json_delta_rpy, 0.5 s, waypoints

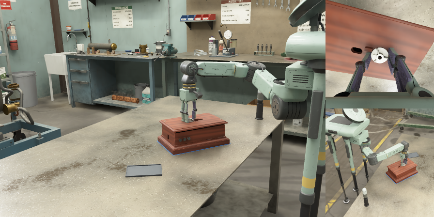R 682 24 896, 0 0 -100, 36 93 0, 44. Base. Camera -55 1309 1359, 55 -79 -27, -82 -57 -3

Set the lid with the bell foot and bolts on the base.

{"arm": {"position": {"x": 0.1, "y": -0.2, "z": -1.7}, "rotation": {"roll": 0.0, "pitch": -0.1, "yaw": -0.1}, "grip": 0.29}}
